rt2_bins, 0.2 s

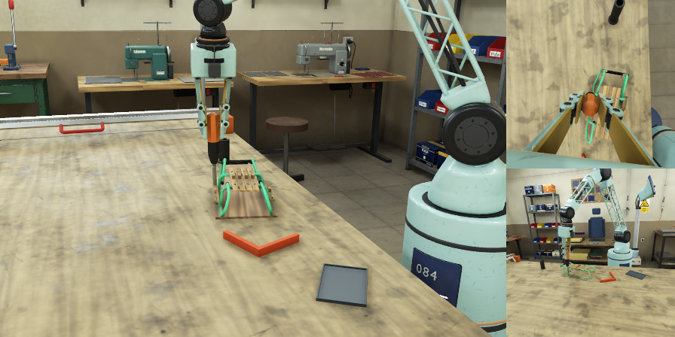R 305 -631 205, -8 -11 -99, -83 56 0, 33. Base. Camera 1208 527 547, -64 -70 -30, -74 67 1

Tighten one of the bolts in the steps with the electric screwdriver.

0 128 128 128 128 128 128 255 128 128 128
